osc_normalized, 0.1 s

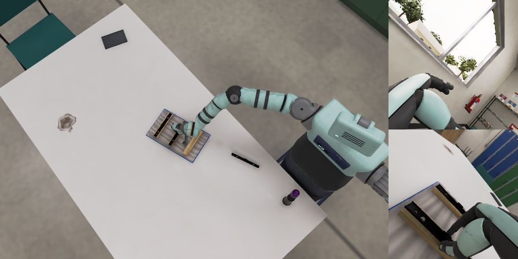R 521 -634 40, 2 -4 -100, 27 -96 4, 6, tips 13 25 104, 13 50 105, 6 38 55. L 205 746 167, 96 -27 11, -26 -96 -13, 81, tips 13 10 103, 18 -89 104, 4 -90 105. Base. Camera 821 -7 1909, -19 -29 -94, -76 65 -5

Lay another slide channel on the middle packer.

[0.000, -0.001, 0.006, 0.000, 0.000, 0.000, 0.87, -0.001, 0.015, 0.000, -0.001, 0.008, 0.000, 0.000, 0.000, 0.013, 0.000, 0.000, 0.000, 0.000, 0.000, 0.000, -1.00, 0.000, 0.000, 0.000, 0.000, 0.000, 0.000, 0.000, 0.000, 0.000, 0.000, 0.000, 0.000]
